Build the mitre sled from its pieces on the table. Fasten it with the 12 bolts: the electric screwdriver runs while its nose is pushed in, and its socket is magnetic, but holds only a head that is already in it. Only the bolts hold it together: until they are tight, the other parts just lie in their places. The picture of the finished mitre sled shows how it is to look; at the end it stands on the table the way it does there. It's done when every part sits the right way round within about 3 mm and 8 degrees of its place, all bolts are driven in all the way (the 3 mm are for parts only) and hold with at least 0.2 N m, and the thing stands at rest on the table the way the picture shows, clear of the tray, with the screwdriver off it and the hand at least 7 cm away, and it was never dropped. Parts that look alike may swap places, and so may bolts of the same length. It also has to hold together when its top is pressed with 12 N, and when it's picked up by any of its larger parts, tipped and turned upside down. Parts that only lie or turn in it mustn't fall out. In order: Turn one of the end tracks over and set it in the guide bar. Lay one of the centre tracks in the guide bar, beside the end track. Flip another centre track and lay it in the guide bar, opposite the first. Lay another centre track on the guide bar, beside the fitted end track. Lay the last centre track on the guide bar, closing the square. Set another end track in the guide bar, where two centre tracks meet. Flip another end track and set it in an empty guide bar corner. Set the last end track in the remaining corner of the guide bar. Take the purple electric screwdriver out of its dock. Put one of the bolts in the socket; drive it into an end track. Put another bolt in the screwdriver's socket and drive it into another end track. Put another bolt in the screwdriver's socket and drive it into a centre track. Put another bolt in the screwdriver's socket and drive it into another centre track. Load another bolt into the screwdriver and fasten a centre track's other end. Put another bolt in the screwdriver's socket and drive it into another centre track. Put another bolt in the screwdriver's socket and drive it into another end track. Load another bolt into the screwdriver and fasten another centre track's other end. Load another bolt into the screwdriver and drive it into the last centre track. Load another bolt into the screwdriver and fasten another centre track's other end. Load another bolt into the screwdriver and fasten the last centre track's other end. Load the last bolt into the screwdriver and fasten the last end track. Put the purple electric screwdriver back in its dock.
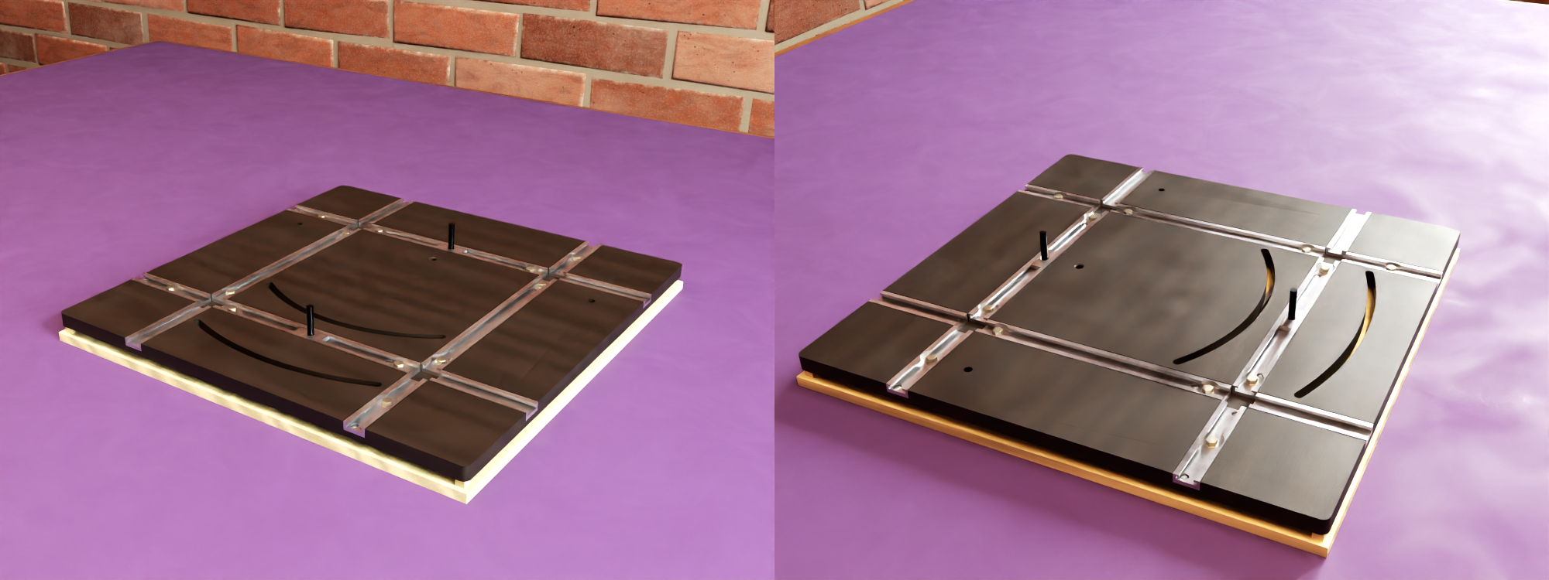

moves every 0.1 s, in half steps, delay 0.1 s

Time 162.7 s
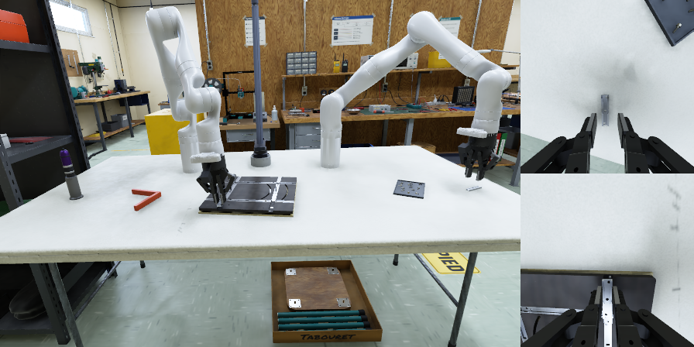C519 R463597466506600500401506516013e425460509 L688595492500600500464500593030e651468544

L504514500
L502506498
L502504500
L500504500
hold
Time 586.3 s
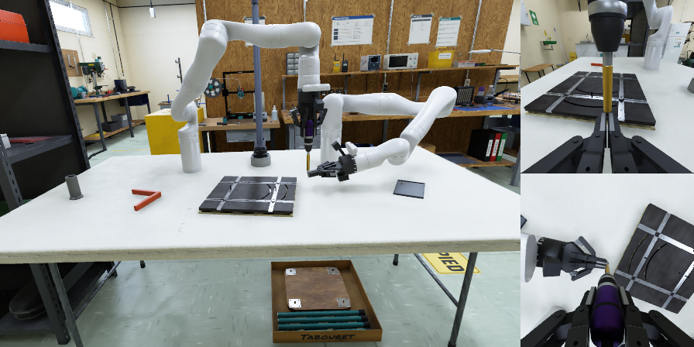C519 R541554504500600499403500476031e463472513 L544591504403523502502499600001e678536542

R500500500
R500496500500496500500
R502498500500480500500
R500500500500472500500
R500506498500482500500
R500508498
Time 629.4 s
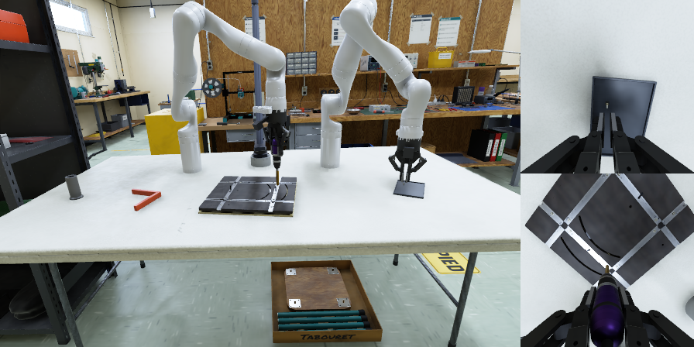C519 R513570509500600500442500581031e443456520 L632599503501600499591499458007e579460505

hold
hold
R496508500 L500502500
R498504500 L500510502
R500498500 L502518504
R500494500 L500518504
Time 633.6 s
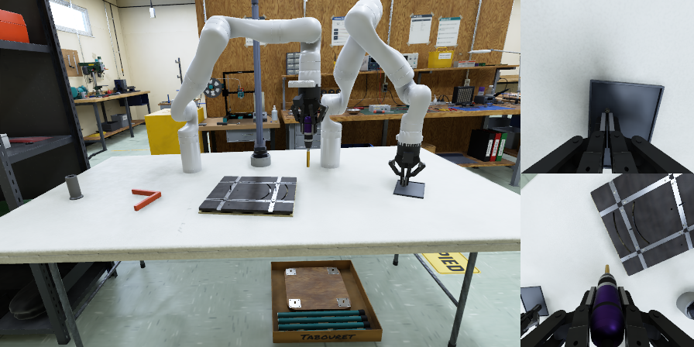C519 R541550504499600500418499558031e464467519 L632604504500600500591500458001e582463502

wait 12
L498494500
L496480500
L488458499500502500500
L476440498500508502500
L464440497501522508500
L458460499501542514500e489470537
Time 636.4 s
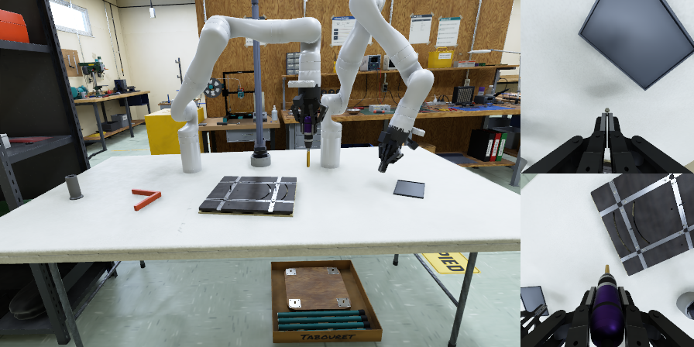C519 R541550504499600500418500557031e464467519 L609589504469595500511504401001e593448522

L466498501479552518500e579498540
L466498501478552520500e581504538
L466500501474550520500e585512535
L464500499472550520500e585516535
L464500499472548520500e581520532
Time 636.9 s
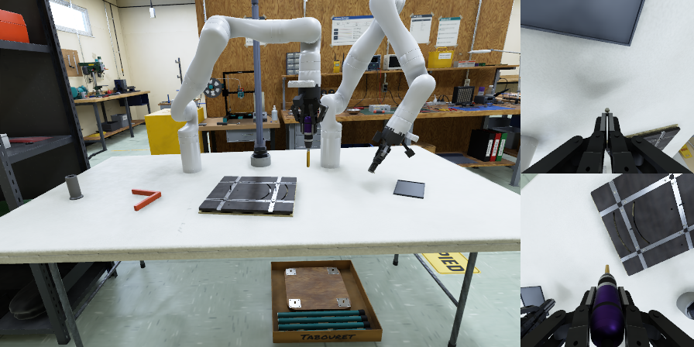C519 R541550504499600499418500557031e464467519 L600589503453589501464482409001e614448532

L464500501472546520500
L466498501469544519500
L466498501467544519500
L466500501467542519500
L466500501465542519500e561536511
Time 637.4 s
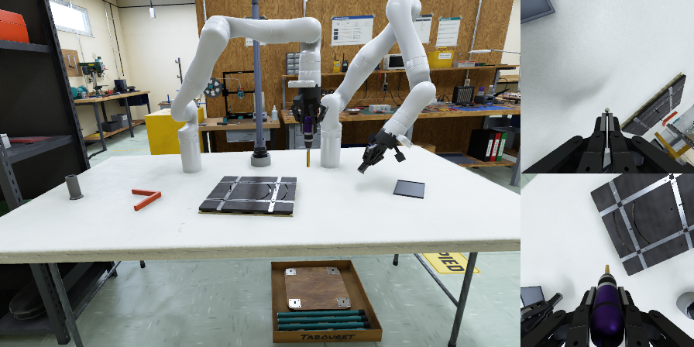C519 R541550504499600500418500558031e464467519 L590588503440580501435452441001e630454537

L466498499463542519500
L466498499462540521500
L464500501460540521500
L464500501457538520500
L464498501457536520500
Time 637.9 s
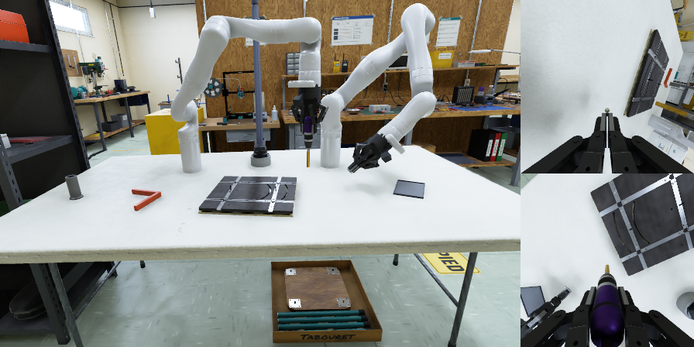C519 R541550504499600500418500558031e464467519 L581588503427568501432428489001e645464539

L466498499455534520500
L466498499455534520500
L464498501453532520500
L464500501453530520500
L464500501451528520500
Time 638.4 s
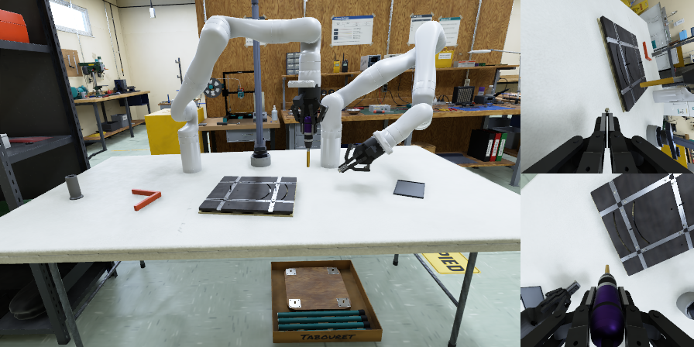C519 R541550504499600500418500558031e464467519 L571587503417555502450424541001e660479543

L466498501451528518500
L466498501449526518500
L466500499449524518500
L466500499449522520500
L466500501447520520500
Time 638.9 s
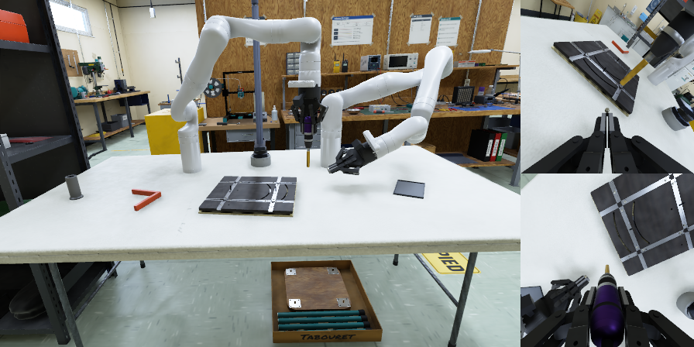C519 R541550504499600500418500558031e464467519 L561587504409541502478447582001e673502546

L464502501447518518500
L460506501447516518500
L454514500451514516500
L450518500461510513500
L454512502481506508500
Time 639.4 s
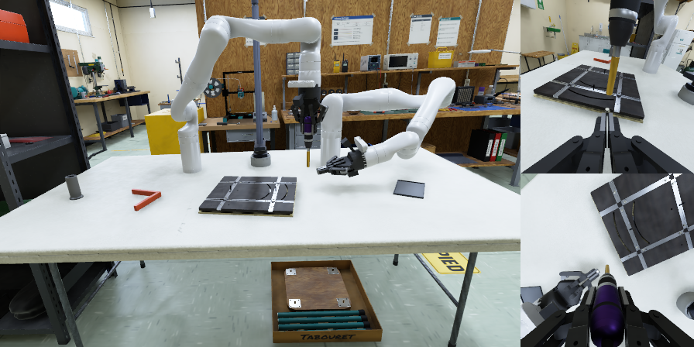C519 R541550504499600500418500558031e464467519 L551589504403525501499490600001e680530548

L466504503494502502500
L482500501
hold
hold
L502500500
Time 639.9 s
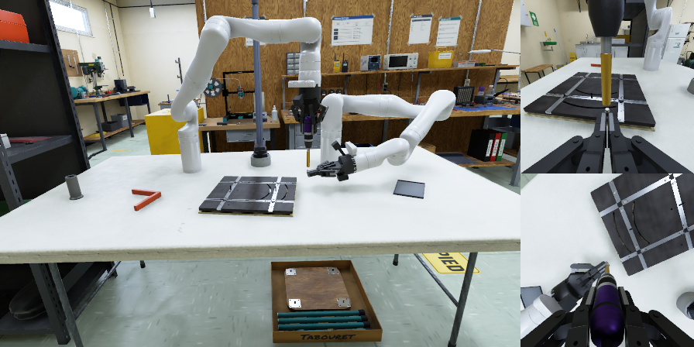C519 R541550504499600500418499558031e464467519 L543591504402522502502499600001e679539544

hold
hold
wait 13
R500500500500506500500
R498506500500518500500
R496510502500522500500
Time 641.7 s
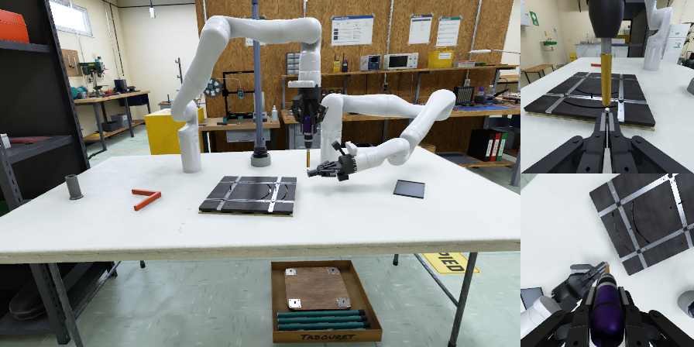C519 R541551503499600500420499560031e464467519 L544591504402522502502499600001e679539544

R498510502500520500500
R498504500500514500500
R500502500500508500500
R500502500
R500502500
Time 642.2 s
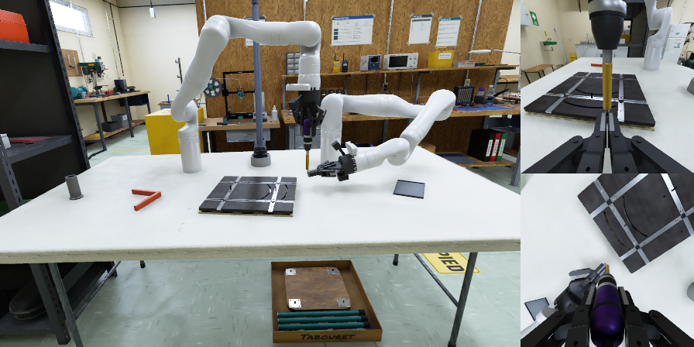C519 R541553504499600500429499571031e464467519 L544591504402522502502499600001e679539544

R500502500
R500502500
L500498500
hold
R500502500
R500506500
R500508500
hold
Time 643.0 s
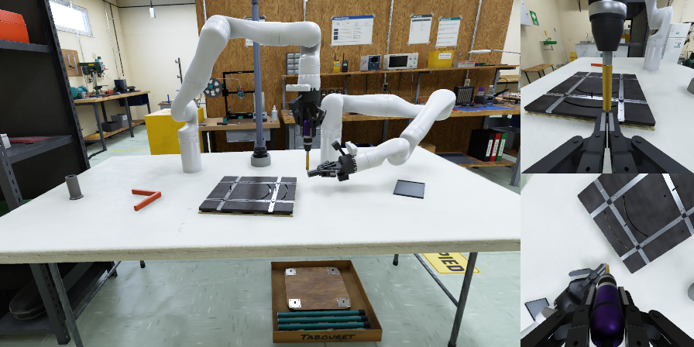C519 R541553504499600500429500571031e464467519 L544591504403522502502499600001e679539544

R500504500
R500500500
R500498500502494500500
R500500500500478500500e497508488
R500502500500472500500
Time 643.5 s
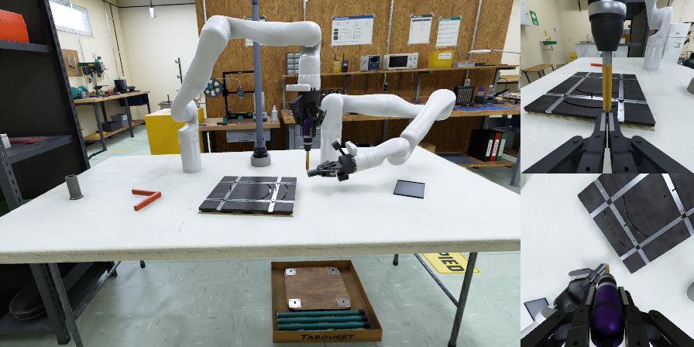C519 R541553504499600500429499570031e464467519 L544591504403522502502499600001e679539544

R498504500
R498506498
hold
R500500500
R500496502
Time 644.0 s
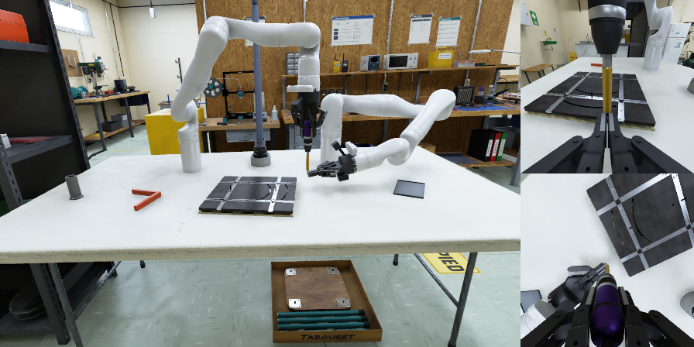C519 R541554503499600500420499560031e463468517 L544591504403522502502499600001e679538544

R500494500500492500500
R500496500500476500500
R500498500500472500500
R500504500
R500506500
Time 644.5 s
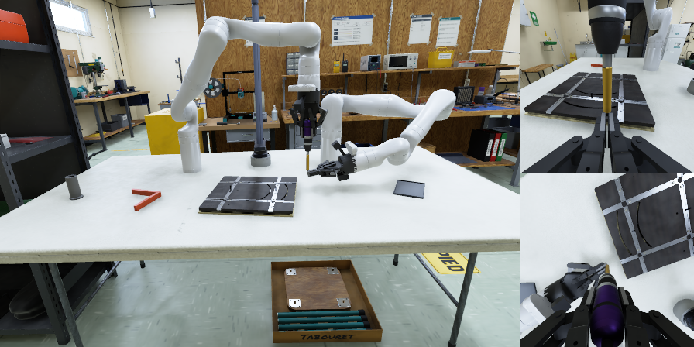C519 R541553504499600500413499549031e463469517 L544590504402522502502499600001e679539545

hold
R500502502
R500496502
R500494500500492500500
R500494500500476500500
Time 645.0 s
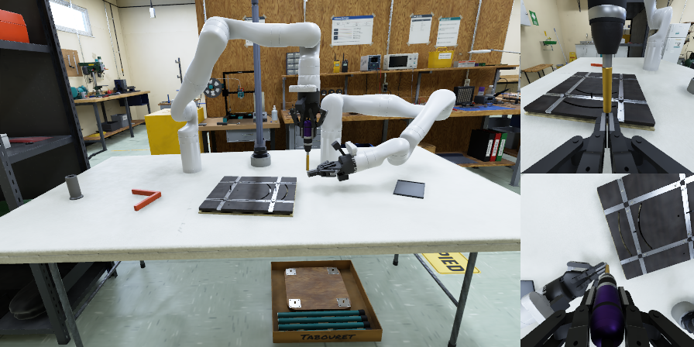C519 R541554504499600500412499548031e463469517 L544590504402522502502499600001e679539544

R500498500500474500500
R500504500500484500500
R500506500
hold
hold
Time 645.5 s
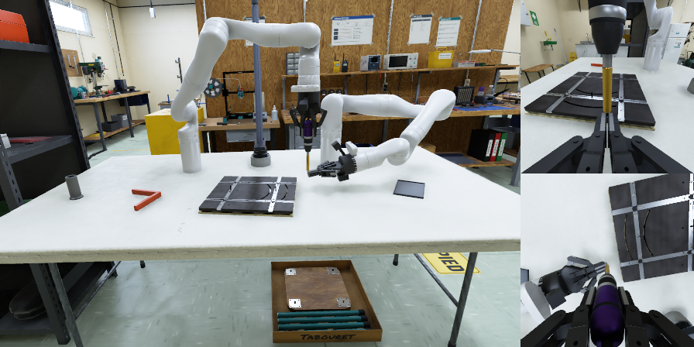C519 R541554504499600499406500534031e463469516 L544591504403522502502499600001e679539544

R500500500
R500498500
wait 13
L500500500500500500514
L500500500500500500505
R500500500
hold
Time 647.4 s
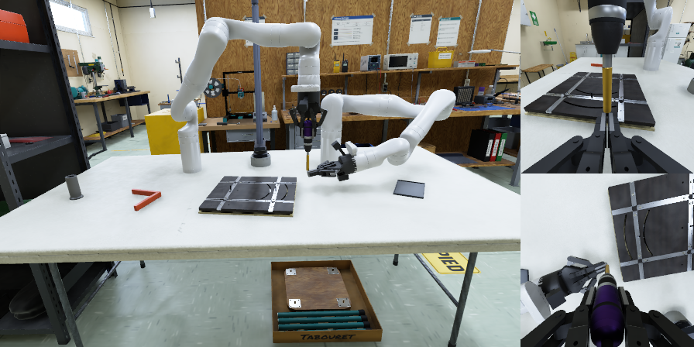C519 R541554504499600500406499534031e463469516 L544591504403522502502499600001e679539544

hold
R500488500 L508500499
R500480500 L518496499500500500529
R492480503 L520486498
R481492510 L512474499
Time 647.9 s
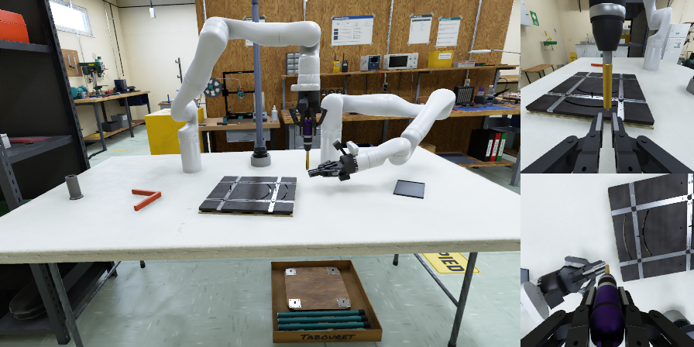C519 R541552504499600500406499534031e463469516 L546590504403522502501499600012e679538546

R463506517 L512456497499500488500
R450516524 L516442497500500476500
R444526527 L516438497499500464500
R444530527 L514446497499500458500
R450534524 L516450497498502456500
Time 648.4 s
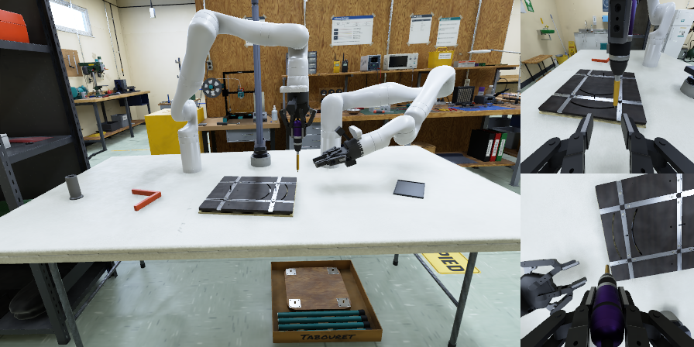C519 R531555509499600499406500534031e453462517 L550578503407537501501499600040e676511547

R469534515 L518452497500500454500
R487534507 L520450496500500454500
R496528502 L524450496498500452500
R498522502 L531450491498500450500e349352546
R500512500 L537450491500502448500
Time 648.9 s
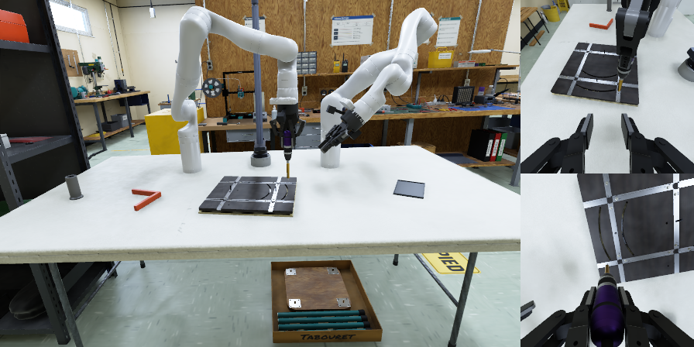C519 R524564512499600500406499535031e449461516 L555565502431573501501500600040e648461553

R500508500 L545450490500502446500
R502504500 L551454490499502444500
R500502502 L557456487499500440500
L563456485499500444500
R500498500 L563456485498500454500
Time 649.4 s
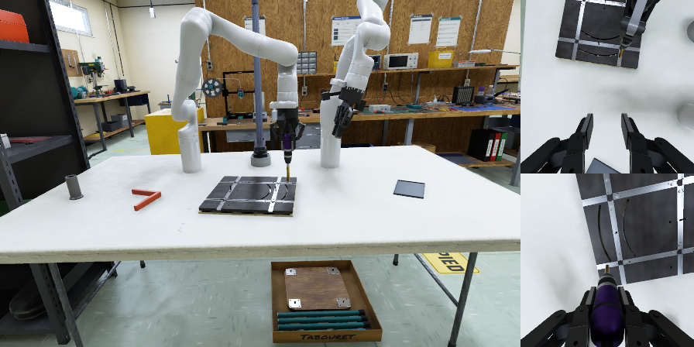C519 R524567512499600500406499534031e449462515 L565553500470595501502500600040e607436565

L557464487499500468500
L541472491501500484500
L528484494502500494500
L516494497
L504500500
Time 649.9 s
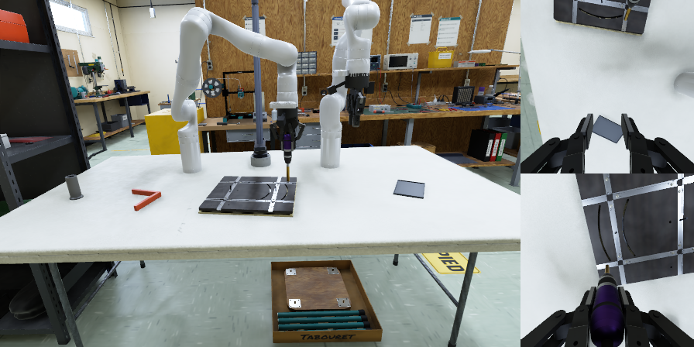C519 R524567512499600500406499534031e449461516 L579544497499600500501500600040e597433568

hold
hold
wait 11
R500500500
R498500500
R498500500
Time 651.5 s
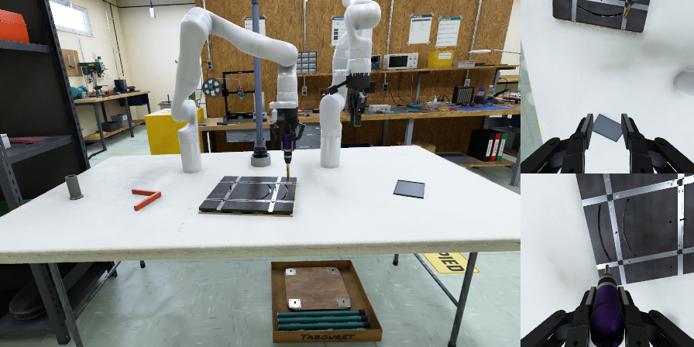C519 R524567512499600500406499534031e449461516 L580543497500600500501500600040e597433568

R500500500
R500502500
R500504500
R500506500
R500506500
hold
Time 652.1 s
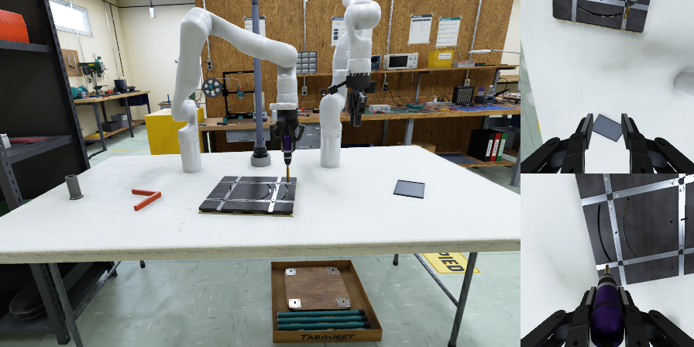C519 R523568512499600500406499534031e449462515 L580543497500600500501500600040e597433568

hold
hold
hold
hold
hold
